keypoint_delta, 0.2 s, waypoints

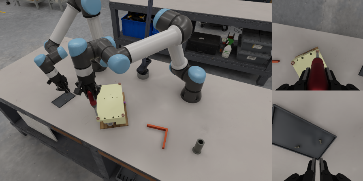R -531 845 902, 31 95 -1, 12 -3 99, 8. L -247 616 613, -1 100 -2, -96 0 30, 33. Camera 911, -2 69 72, 100 2 0

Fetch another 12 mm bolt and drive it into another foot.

R492518510489504497484505507 L500499500510500497492500502
